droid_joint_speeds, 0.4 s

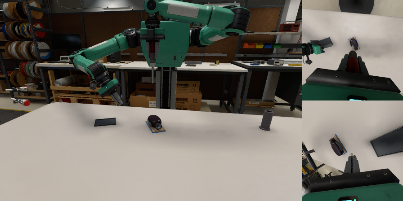R joints 51 57 -66 108 -87 63 41, 524 -198 877, 0 56 -83, -1 -83 -56, 2. L joints 96 16 -80 103 -81 100 82, 493 -27 1123, 0 0 -100, 11 99 0, 30. Torso joints 661. Base. Camera 1291 103 1170, -93 -16 -33, -17 99 0

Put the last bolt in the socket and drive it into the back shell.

[-0.30, -0.02, 0.26, 0.04, 0.47, -0.32, -1.49, 1.00, 0.00, 0.00, 0.00, 0.00, 0.00, 0.00, 0.00, 1.00, 0.000, 0.000, 0.000, 0.000]
